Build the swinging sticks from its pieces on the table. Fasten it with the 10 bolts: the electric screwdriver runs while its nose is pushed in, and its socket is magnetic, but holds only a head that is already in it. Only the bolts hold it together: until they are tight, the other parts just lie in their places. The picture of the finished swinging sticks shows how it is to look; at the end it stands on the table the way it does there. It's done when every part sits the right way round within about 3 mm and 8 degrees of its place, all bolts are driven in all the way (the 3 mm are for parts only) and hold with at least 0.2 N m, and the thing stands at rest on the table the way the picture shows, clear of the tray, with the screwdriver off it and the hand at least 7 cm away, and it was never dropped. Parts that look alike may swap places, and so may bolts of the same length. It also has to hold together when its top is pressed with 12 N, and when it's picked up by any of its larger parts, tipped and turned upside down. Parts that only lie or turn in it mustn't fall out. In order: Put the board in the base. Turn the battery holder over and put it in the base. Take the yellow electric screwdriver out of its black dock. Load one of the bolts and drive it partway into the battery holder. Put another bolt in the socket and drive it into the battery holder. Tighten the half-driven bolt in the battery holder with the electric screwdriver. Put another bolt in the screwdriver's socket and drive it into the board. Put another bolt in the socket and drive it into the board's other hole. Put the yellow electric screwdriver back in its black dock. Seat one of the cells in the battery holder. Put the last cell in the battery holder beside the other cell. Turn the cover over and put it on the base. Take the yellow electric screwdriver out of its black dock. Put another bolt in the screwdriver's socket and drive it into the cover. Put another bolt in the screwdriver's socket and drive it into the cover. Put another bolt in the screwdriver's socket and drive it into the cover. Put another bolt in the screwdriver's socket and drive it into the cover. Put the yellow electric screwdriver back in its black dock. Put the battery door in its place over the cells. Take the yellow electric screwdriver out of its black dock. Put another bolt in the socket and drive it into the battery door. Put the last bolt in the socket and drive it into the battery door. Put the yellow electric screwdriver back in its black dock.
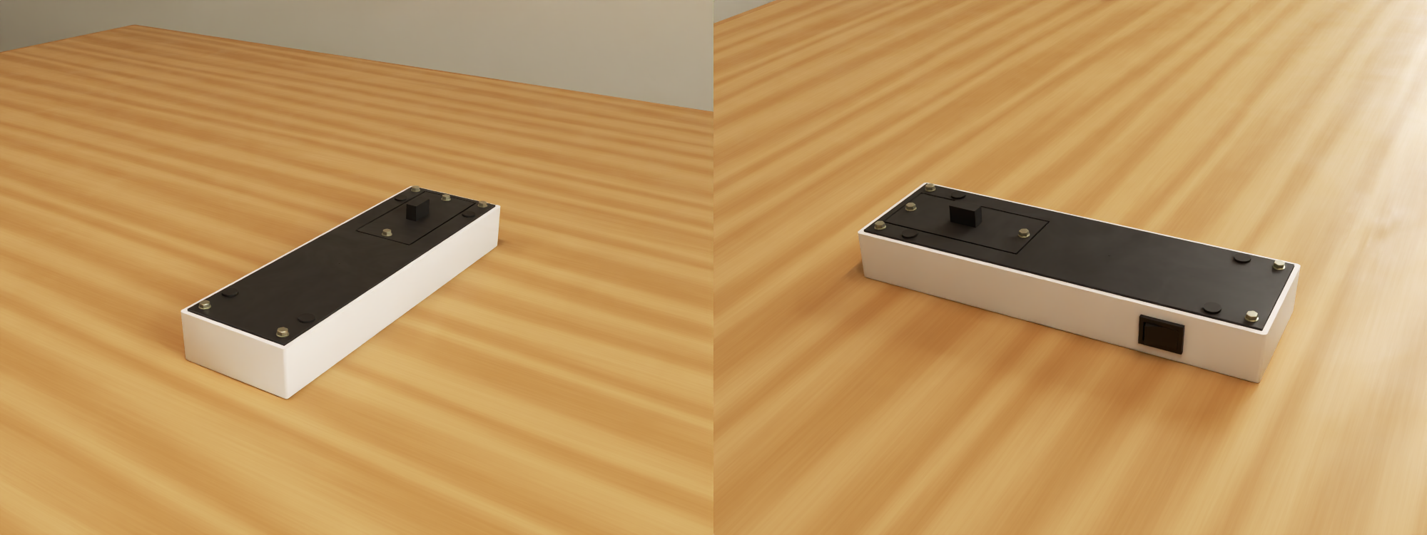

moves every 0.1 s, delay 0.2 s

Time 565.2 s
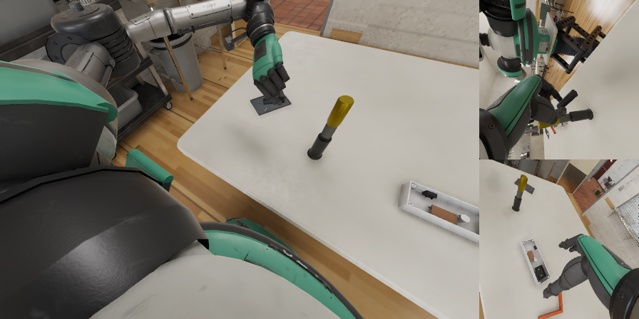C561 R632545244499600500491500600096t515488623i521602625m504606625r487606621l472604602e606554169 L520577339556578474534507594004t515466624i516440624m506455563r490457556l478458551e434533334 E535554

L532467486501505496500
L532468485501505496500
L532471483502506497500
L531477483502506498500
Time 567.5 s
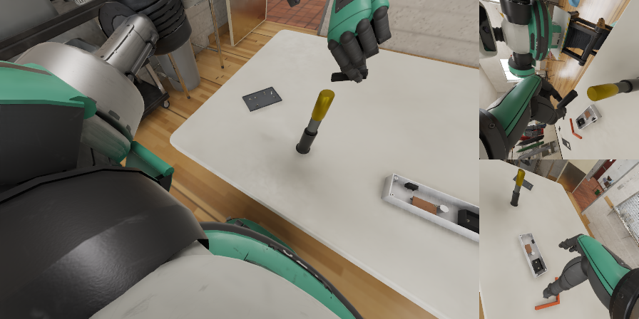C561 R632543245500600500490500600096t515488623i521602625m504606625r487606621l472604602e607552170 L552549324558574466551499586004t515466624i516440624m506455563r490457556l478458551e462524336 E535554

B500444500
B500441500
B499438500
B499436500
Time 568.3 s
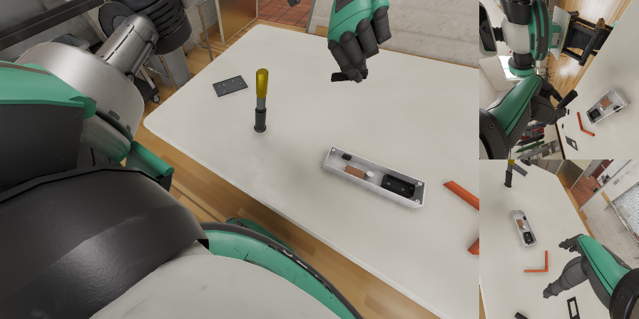C561 R637545242499600500489500599096t515488623i521602625m504606625r487606621l472605602e612554167 L555551320558574467550499587004t515466624i516440624m506455563r490457556l478458551e465525330 E535554

B500438500
B499441500
B499444499
Lt502489497 B500448500
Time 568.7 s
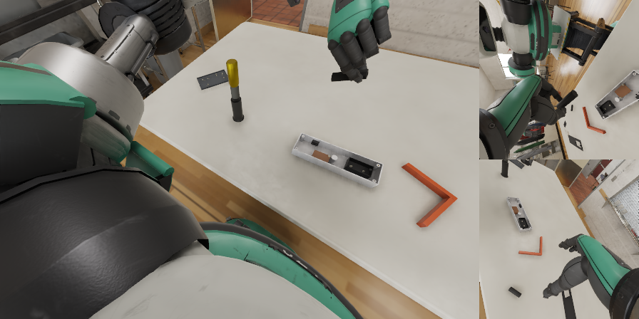C560 R635545242499600500490500600096t515488623i521602625m504606625r487606621l472604602e609554168 L555551321558574466551499586004t514467623i516440624m506455563r490457556l478458551e465525333 E535554

B500452500
B499458500
B499463500
B500470500
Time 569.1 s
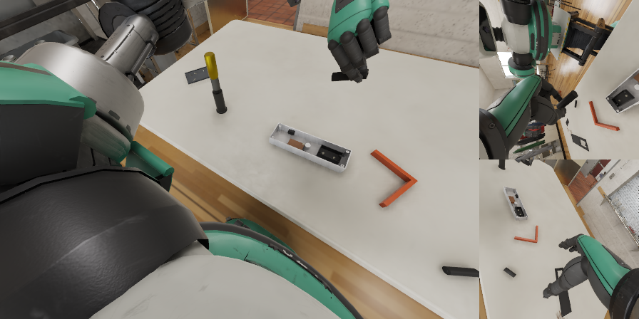C560 R633544244499600500489500599096t515488623i521602625m504606625r487606621l472604602e609553168 L551550323558574467551499586004t514467623i516440624m506455563r490457556l478458551e464525333 E535554

B500476500
B500483500
B500490500
hold
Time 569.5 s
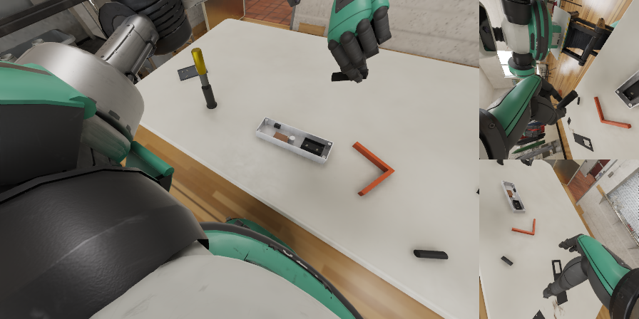C561 R632544242499600500491500600096t515488623i521602625m504606625r487606621l472604602e606553168 L552551322557574466552499586004t514467624i516440624m506455563r490457556l478458551e462525334 E535554

hold
hold
hold
hold
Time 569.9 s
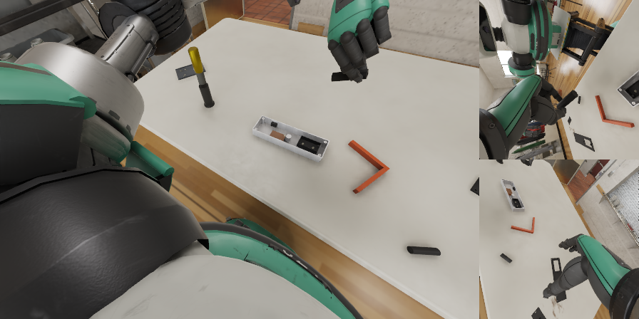C560 R632543249499600500490500599096t515488623i521602625m504606625r487606621l472604602e606552174 L550550328558574467551499586004t514467624i516440624m506455563r490457556l478458551e461524339 E535554

hold
hold
hold
hold
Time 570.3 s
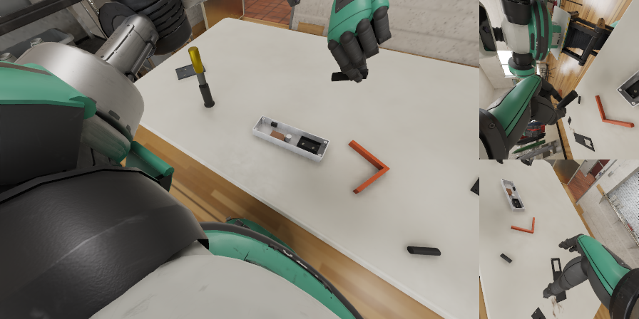C560 R632543249499600500490500599096t515488623i521602625m504606625r487606621l472605602e606552174 L550550328558574466551499586004t514467624i516440624m506455563r490457556l478458551e461524339 E535554

hold
hold
hold
L500503500
L499508500
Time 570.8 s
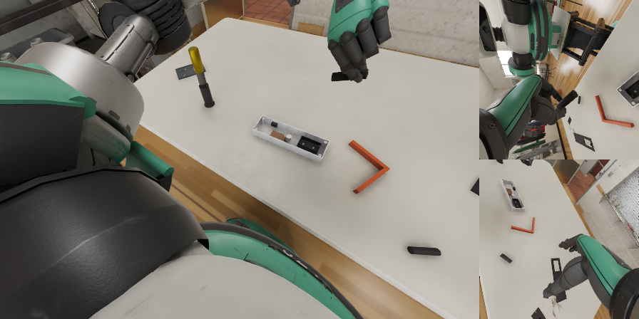C560 R632543249499600500490500599096t515488623i521602625m504606625r487606621l472605602e606552174 L550550328558574466551499586004t514467624i516440624m506455563r490457556l478458551e461524339 E535554

L499519500
L499530500
L500541500
L499548500
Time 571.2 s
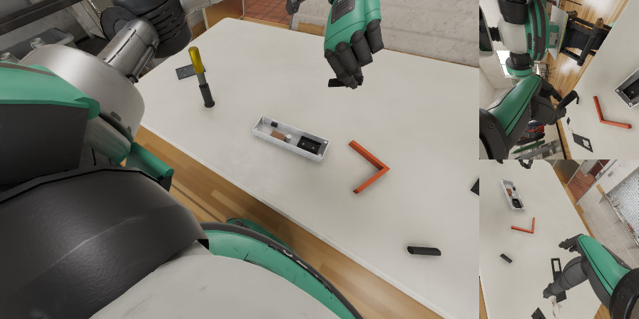C560 R635542246499600500490500600096t515488623i521602625m504606625r487606621l472604602e609551171 L554554325558574466551499586004t514467624i516440624m506455563r490457556l478458551e464524336 E535554

L499551500
L499552500
L499551500
L499551500
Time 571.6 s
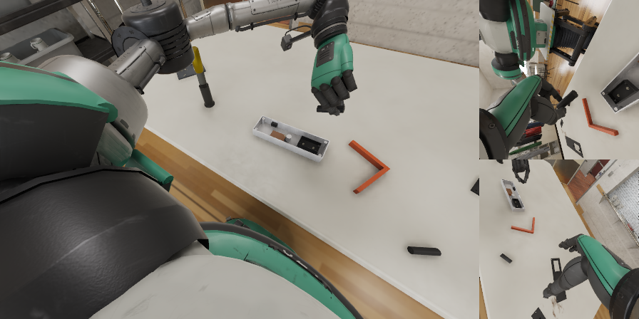C560 R632543249499600500490500599096t515488623i521602625m504606625r487606621l472604602e606552174 L550574328558574466551499586004t514467624i516440624m506455563r490457556l478458551e460533339 E535554

L499548500
L499544500e505514497
L499534500
L499523500
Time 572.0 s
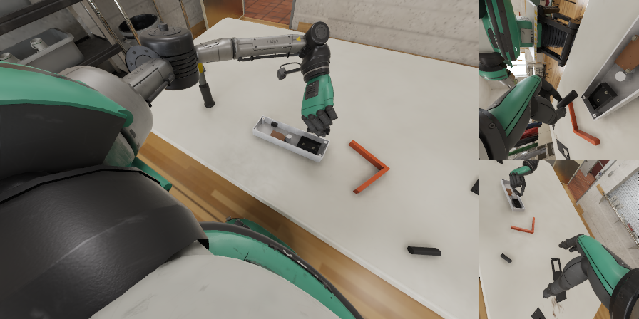C560 R632543249499600500490500599096t515488623i521602625m504606625r487606621l472604602e606552174 L550594328558574466551500586004t514467624i516440624m506455563r490457556l478458551e461542338 E535554

L499512500
hold
L500501500501500501500
hold
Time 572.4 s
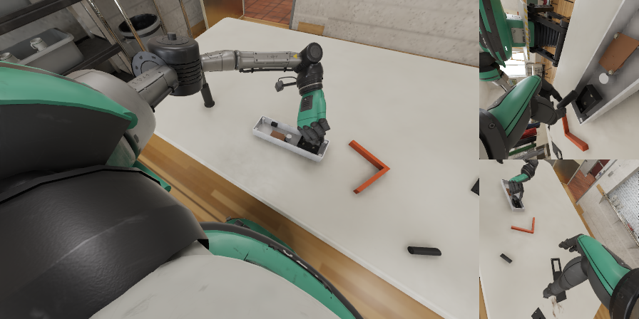C560 R632543249499600500490500599096t515488623i521602625m504606625r487606621l472604602e606552174 L550603328558574466551499586004t514467624i516440624m506455563r490457556l478458551e462545337 E535554

hold
hold
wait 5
Lt503488497
hold
